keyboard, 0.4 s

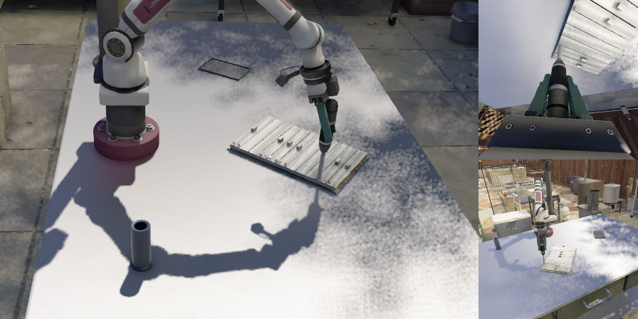R 265 768 1277, 33 94 -9, 29 -1 96, 31. Camera 925, 4 56 83, 100 -7 0

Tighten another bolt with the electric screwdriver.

> a1 r15 w1 x31
